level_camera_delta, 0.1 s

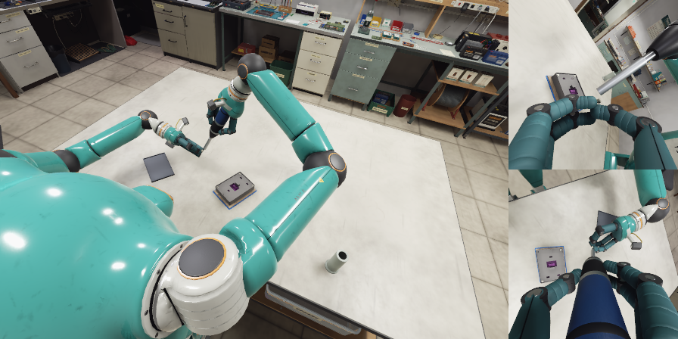R -80 463 595, -40 90 18, -59 -40 70, 27, tips 0 -23 145, 12 21 145, -12 21 146. L -147 610 610, 88 30 -38, -2 -76 -65, 0, tips 0 5 129, 12 -4 130, -12 -3 130. Base. Camera 1530, 6 74 66, 100 -8 0

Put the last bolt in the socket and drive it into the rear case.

R493498496500500500485t500531485i500477491m500475489 L500500500494499484500t500497498i500502498m500502499 B500500500
